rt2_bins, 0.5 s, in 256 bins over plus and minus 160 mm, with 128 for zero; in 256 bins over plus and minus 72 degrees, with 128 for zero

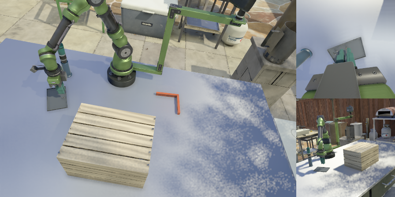R 229 -258 66, -1 4 -100, 97 26 0, 11. Camera 820 168 840, -64 1 -77, -13 98 12

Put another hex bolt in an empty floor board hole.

0 132 115 105 128 128 124 225
